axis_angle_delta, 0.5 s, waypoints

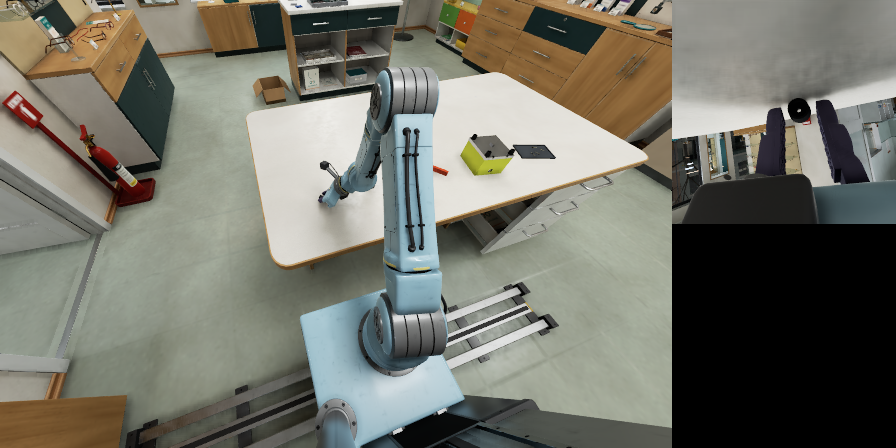R 581 28 778, 44 54 -72, -77 64 0, 26. Base. Camera 9 163 1407, 55 -17 -81, -30 -95 0

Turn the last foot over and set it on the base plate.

position: -0.1 -0.2 -0.3; rotation: 0.76 -0.65 0.02 11.5
base: 0.0 0.0 0.0
